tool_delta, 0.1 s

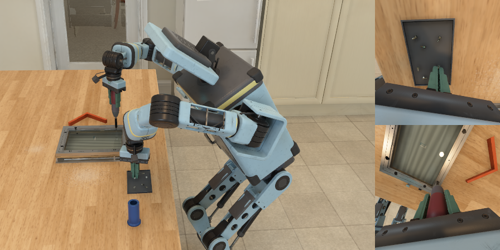R -298 872 1776, 0 100 0, -72 0 69, 35. L -173 1028 1445, 0 100 0, -99 0 13, 2. Base. Camera 1043, 2 48 88, 100 -4 0

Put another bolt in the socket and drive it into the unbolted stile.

R500500501500500500490 L501501498500500500501
